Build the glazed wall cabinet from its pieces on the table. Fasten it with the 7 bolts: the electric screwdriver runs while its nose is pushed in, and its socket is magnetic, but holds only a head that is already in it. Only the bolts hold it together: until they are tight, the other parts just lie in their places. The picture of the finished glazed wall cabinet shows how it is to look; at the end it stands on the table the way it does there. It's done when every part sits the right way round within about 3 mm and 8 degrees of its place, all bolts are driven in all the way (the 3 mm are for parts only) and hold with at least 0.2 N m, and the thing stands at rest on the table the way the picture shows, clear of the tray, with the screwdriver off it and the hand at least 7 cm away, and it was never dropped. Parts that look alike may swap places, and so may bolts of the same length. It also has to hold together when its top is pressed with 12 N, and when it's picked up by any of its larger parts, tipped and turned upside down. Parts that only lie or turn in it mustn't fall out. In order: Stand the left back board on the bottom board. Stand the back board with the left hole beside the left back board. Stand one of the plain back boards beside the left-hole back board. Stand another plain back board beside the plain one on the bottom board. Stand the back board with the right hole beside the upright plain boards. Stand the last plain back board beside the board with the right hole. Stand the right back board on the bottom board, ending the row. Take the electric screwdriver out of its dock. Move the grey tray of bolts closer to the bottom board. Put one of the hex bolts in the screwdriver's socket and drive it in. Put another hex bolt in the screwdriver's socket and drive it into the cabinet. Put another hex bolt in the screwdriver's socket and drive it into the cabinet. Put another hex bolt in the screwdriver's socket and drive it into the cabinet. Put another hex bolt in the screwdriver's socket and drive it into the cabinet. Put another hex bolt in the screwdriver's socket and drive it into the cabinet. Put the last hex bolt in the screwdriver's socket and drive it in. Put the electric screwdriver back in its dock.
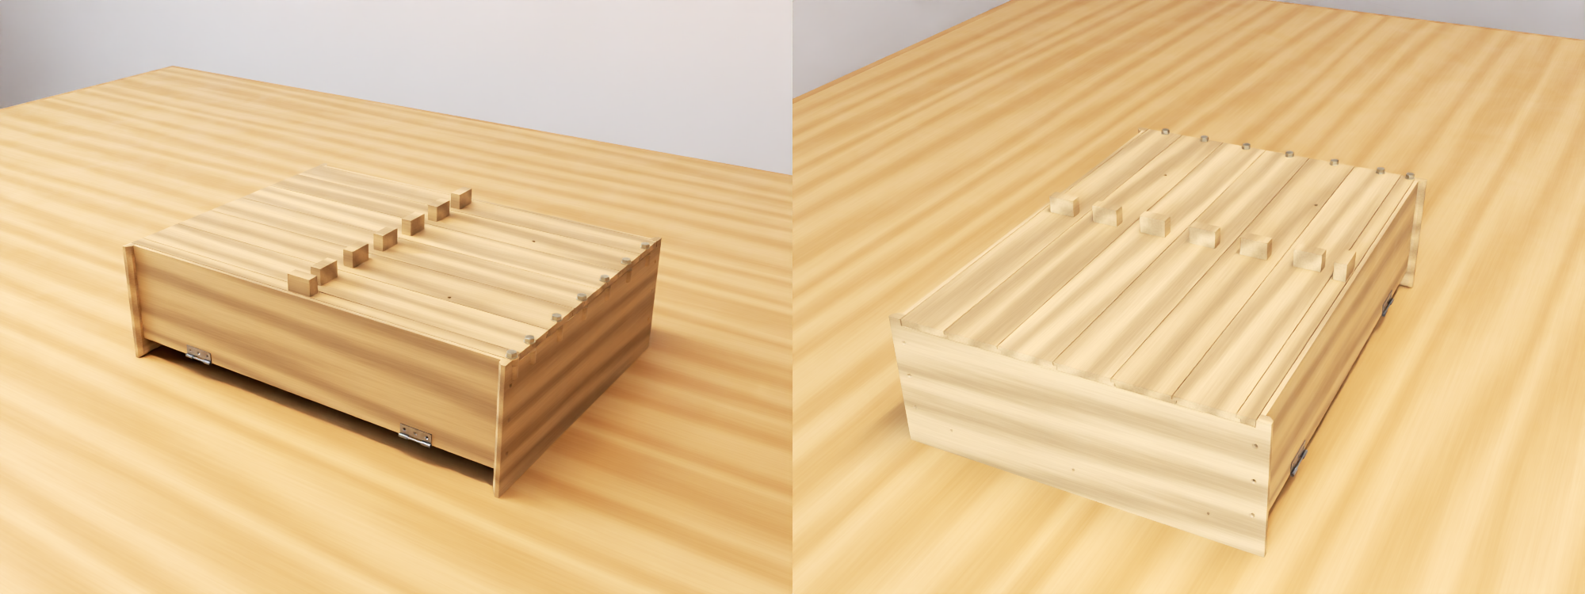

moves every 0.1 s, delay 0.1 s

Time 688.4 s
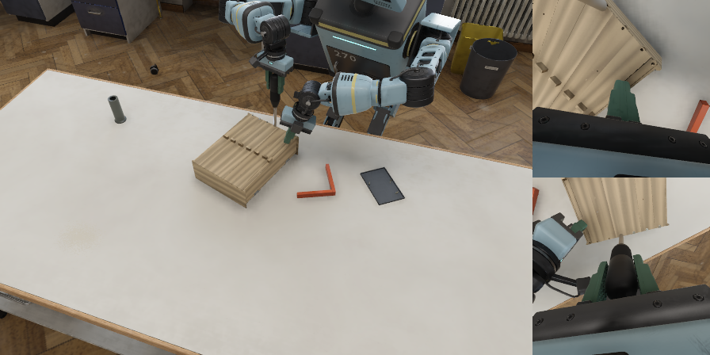C548 R506717540499600499420500560036e469678606 L516754516466594504593534489000e608687501

hold
R500504500
hold
hold
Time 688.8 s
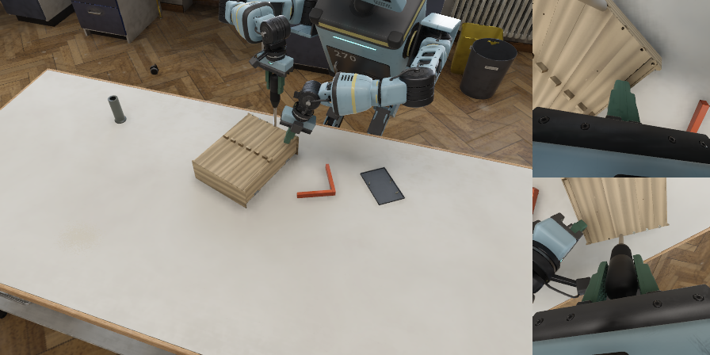C548 R506717540499600499420500560036e469678606 L516754516466594504593534489000e608687501

hold
hold
R500504500
hold
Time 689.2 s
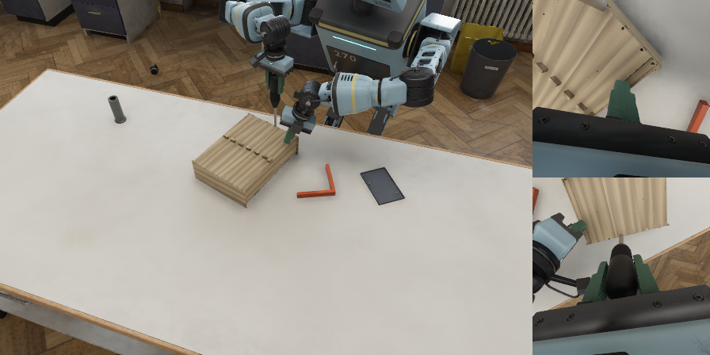C548 R506717540499600499420500560036e469678606 L516754516466594504593534489000e608687501

R500505500
hold
hold
hold
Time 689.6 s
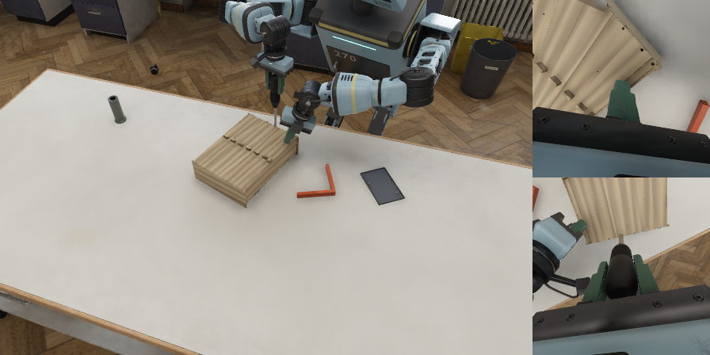C548 R506717540499600499419500559036e469678606 L515754516466594504593534489000e608687501

hold
hold
Re502574474
hold
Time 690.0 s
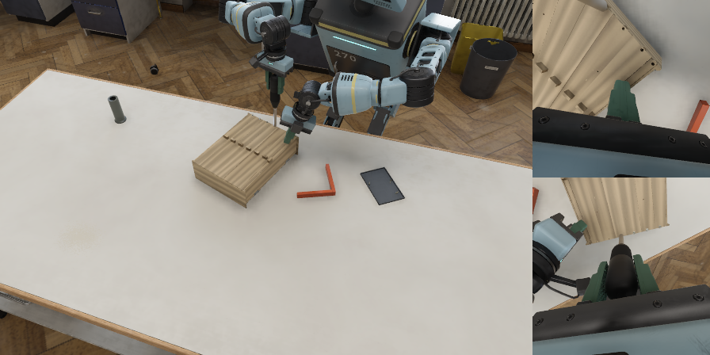C548 R506717540499600499420500560036e469678606 L515754516466594504593534489000e608687501

hold
R497504500
R499503501
hold
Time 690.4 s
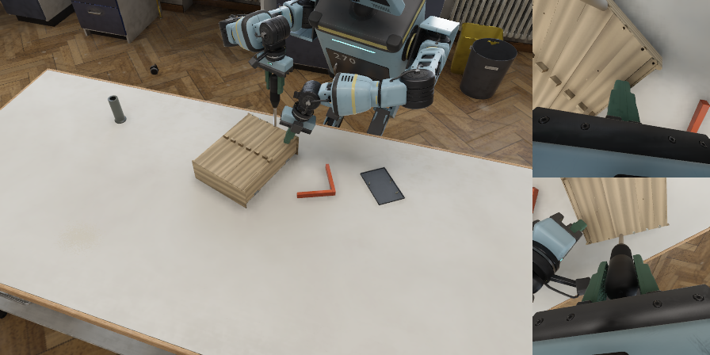C548 R506717540500600499420500560036e470696599 L515754516466594504593534489000e609688500

hold
R500505500
hold
hold
hold
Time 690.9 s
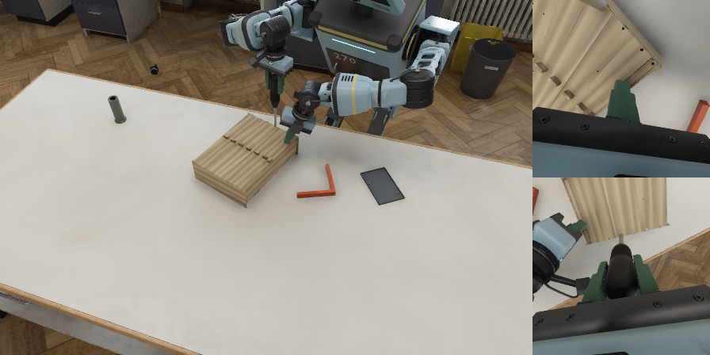C548 R506717540500600499420500560036e470696599 L516754516466594504593534489000e609688500

hold
R500505500
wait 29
R500504500 L500502500
R500503500e499497502 L500504500
R500502500e499493503 L500505500
R500501500 L499505500
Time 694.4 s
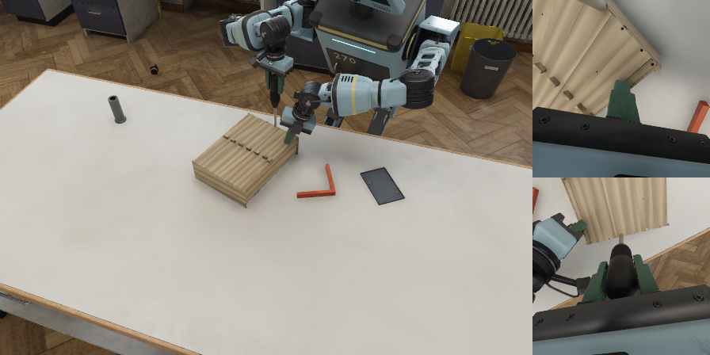C548 R506717540499600499420500560036e470695599 L516755516466594504593534489000e609688500

R500500500e499493503 L499504500
R500500499e499491503 L500503500
R500497500
R500495500e500490503
